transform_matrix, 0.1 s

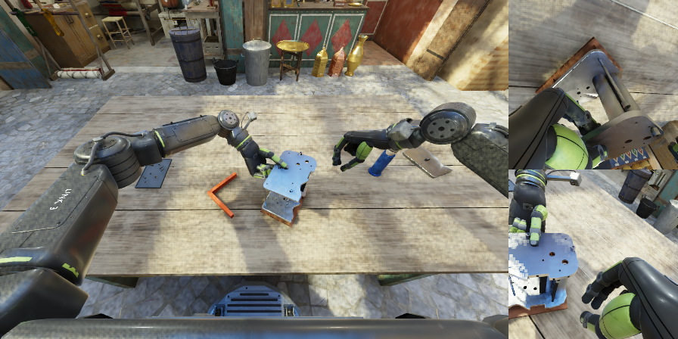R 442 -249 183, -13 25 -96, 89 45 -1, 8, tips 15 35 124, 24 58 125, 6 59 125, -10 41 66, -21 39 59. L 449 -91 147, -54 -84 4, 5 2 100, 2, tips 16 -31 123, 24 -47 124, 7 -49 123, -10 -43 56, -22 -42 51. Base. Head 0 50. Camera 100 -2 568, 64 0 -77, 0 -100 0
right matrix: -0.428 0.894 -0.132 0.442 0.858 0.448 0.251 -0.249 0.284 -0.006 -0.959 0.183; gripper: 0.008; thumb: 0.015 0.035 0.124; index: 0.024 0.058 0.125; middle: 0.006 0.059 0.125; ring: -0.010 0.041 0.066; little: -0.021 0.039 0.059
left matrix: 0.838 0.046 -0.543 0.449 -0.544 0.017 -0.839 -0.091 -0.029 0.999 0.039 0.147; gripper: 0.002; thumb: 0.016 -0.031 0.123; index: 0.024 -0.047 0.124; middle: 0.007 -0.049 0.123; ring: -0.010 -0.043 0.056; little: -0.022 -0.042 0.051
base: 0.000 0.000 0.000
head: 0.001 0.872

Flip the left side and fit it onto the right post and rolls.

right matrix: -0.428 0.894 -0.132 0.442 0.858 0.448 0.251 -0.249 0.283 -0.006 -0.959 0.183; index: 0.024 0.058 0.126; middle: 0.007 0.058 0.126; ring: -0.010 0.041 0.065
left matrix: 0.838 0.046 -0.543 0.449 -0.545 0.017 -0.839 -0.092 -0.030 0.999 0.039 0.146; gripper: 0.000; thumb: 0.022 -0.061 0.110; index: 0.017 -0.029 0.115; middle: 0.004 -0.035 0.114; little: -0.021 -0.041 0.051
